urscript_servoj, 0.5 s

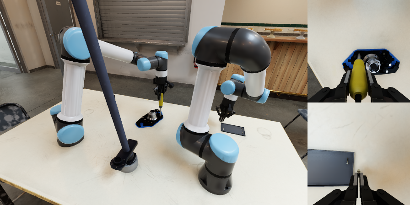R joints -24 7 124 124 86 -28, 498 -447 73, -10 13 -99, -7 99 13, 2. L joints 35 17 96 113 90 105, 461 -28 184, 1 -1 -100, -94 35 -2, 29. Camera -506 -309 682, 83 28 -48, 33 -94 1
servoj([-0.4155, 0.1271, 2.1711, 2.1572, 1.4961, -0.4939]) # right
rq_move(248) # right
servoj([0.6150, 0.2885, 1.6682, 1.9666, 1.5687, 1.8328]) # left
rq_move(168) # left

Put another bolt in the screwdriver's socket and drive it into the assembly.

servoj([-0.3617, 0.2142, 2.0306, 1.8144, 1.3150, -0.2236]) # right
servoj([0.6146, 0.2909, 1.6787, 1.9805, 1.5674, 1.8322]) # left
rq_move(196) # left
